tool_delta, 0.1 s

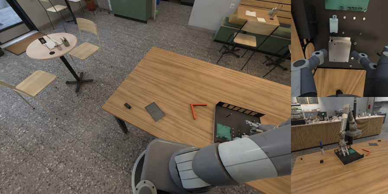R 685 742 167, 3 100 -1, 36 0 93, 68, tips 0 -47 176, 30 122 159, 0 44 178, -30 125 157. Base. Head 12 56. Camera 800, 0 83 56, 100 0 0

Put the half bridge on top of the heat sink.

R504504473500500498501t500499500i500503497m500500500r500499501 B500500500
